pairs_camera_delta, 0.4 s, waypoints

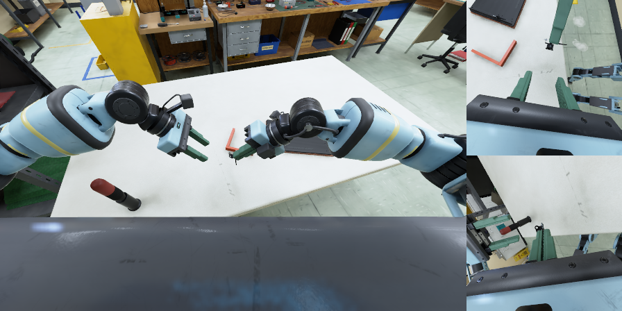R 15 -1 467, -71 40 59, 71 39 58, 1. L -87 -16 455, 60 44 67, 1 83 -56, 46. Base. Head 0 56. Camera 1361, 0 -56 -83

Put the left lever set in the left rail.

R: position x=+55 y=+4 z=+60 rotation rx=-1.5 ry=+24.5 rz=-12.4 grip=-1 | L: position x=-158 y=-11 z=-16 rotation rx=-0.3 ry=-21.0 rz=+14.2 | base forward=+0 left=+0 turn_left=+0.0
